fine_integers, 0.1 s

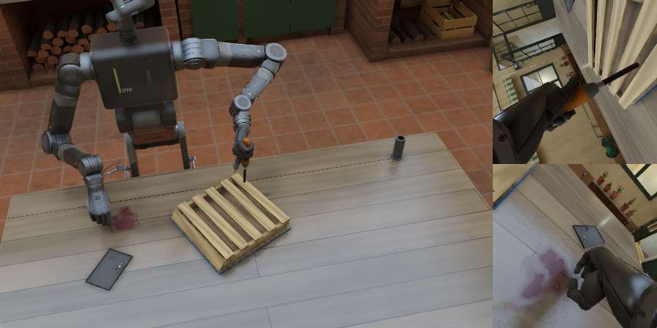R 402 -177 20, 0 0 -100, 99 11 0, 2, tips 18 34 107, 18 60 108, 7 44 74, -10 40 66, -21 39 60. L 422 381 224, 74 55 -39, -57 82 8, 0, tips 66 -96 78, 22 -30 72, 6 -28 61, -11 -27 54, -28 -39 69. Base. Camera 1691 161 1415, -72 10 -68, 18 98 -4
40195,-17694,2001,20985,23328,-7,237,1768,3424,10670,1812,5970,10773,666,4352,7403,-961,3991,6590,-2144,3933,5953,42242,38063,22357,-5461,19226,4660,0,6555,-9601,7815,2162,-3027,7158,577,-2841,6068,-1101,-2678,5389,-2767,-3877,6860,0,0,0

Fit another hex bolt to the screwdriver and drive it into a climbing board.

40194,-17697,2038,20985,23323,-14,182,1765,3431,10670,1793,5953,10760,662,4362,7424,-960,3991,6599,-2134,3893,5912,40618,34474,22188,-3540,19026,3554,0,6432,-9536,8008,2181,-2936,6732,563,-3073,5894,-1114,-2787,5062,-2780,-3963,6737,0,-2,2
